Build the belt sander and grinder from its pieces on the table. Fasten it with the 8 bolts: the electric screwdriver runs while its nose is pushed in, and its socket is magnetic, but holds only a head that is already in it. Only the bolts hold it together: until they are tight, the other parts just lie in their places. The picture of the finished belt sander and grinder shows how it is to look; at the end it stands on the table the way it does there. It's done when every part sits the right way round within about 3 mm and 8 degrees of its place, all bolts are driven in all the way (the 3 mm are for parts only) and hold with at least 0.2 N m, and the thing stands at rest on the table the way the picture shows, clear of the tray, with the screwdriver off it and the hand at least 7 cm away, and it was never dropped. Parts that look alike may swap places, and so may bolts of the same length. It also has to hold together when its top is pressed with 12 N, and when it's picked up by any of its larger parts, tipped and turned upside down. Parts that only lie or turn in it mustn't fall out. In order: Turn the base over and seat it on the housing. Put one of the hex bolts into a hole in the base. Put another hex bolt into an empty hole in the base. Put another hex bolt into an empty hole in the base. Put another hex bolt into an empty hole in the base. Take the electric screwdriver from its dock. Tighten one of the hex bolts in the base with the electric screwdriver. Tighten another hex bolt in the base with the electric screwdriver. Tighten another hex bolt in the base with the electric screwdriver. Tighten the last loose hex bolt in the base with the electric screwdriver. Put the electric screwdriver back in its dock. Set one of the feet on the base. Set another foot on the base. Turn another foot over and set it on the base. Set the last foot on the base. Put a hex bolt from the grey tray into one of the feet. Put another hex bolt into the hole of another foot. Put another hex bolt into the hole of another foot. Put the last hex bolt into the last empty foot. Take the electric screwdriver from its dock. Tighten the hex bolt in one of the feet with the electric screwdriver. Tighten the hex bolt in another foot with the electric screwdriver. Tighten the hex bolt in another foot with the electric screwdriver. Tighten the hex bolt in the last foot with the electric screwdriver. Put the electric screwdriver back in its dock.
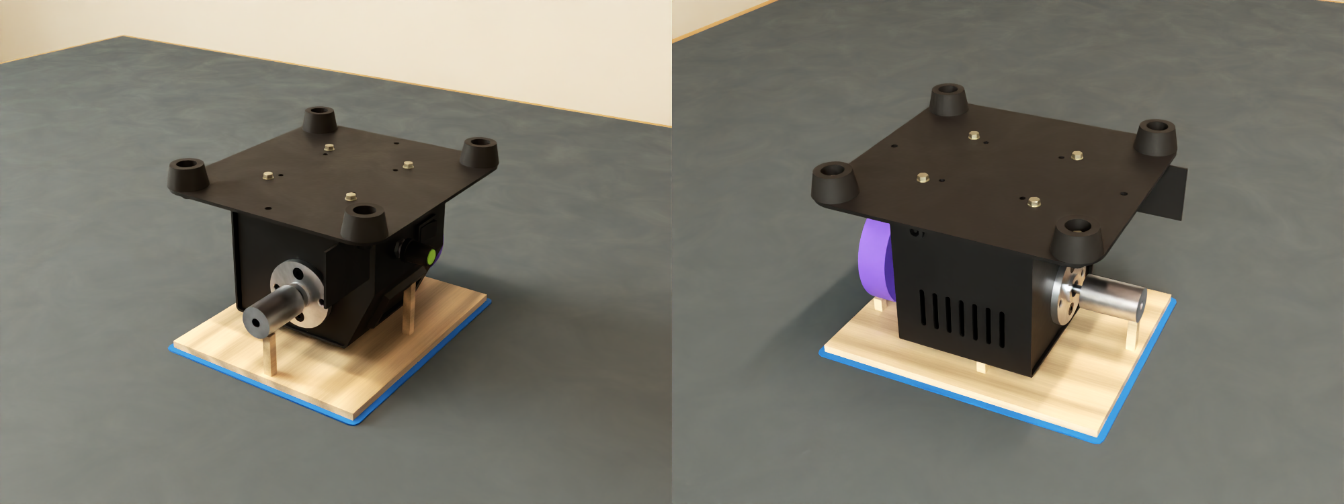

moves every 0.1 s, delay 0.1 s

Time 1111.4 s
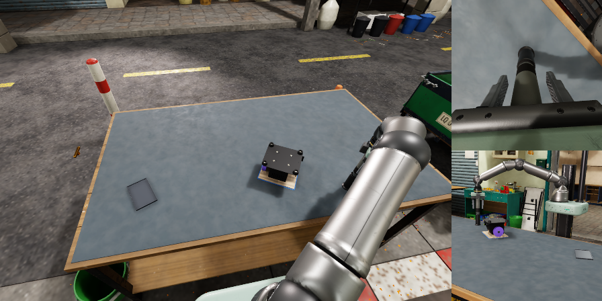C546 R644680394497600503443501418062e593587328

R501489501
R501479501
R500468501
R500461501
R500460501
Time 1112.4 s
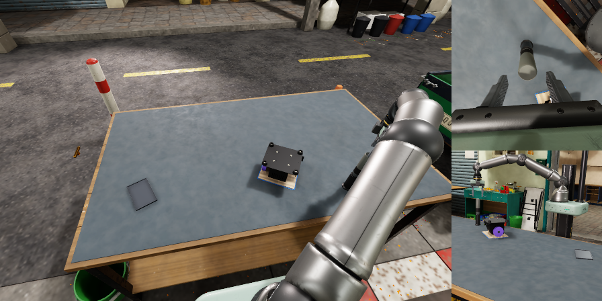C546 R644654395497600503443501418062e590577325

hold
hold
hold
hold
hold
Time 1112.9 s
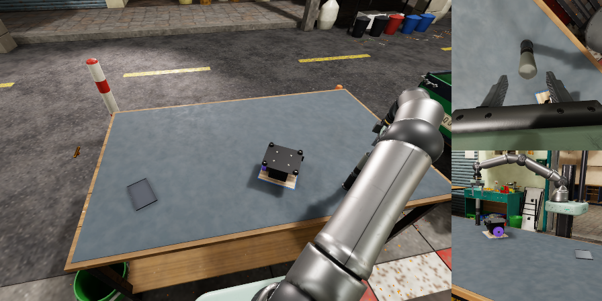C546 R644654395497600503443501418062e590577325

hold
hold
hold
hold
hold
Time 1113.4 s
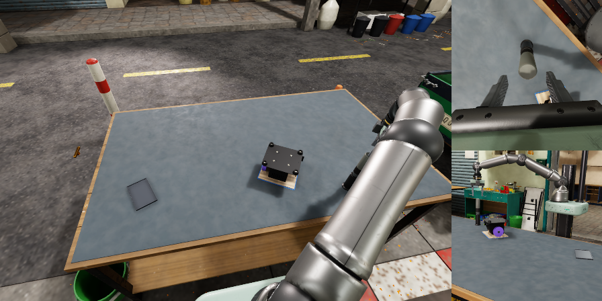C546 R644654395497600503443501418062e590577325

done
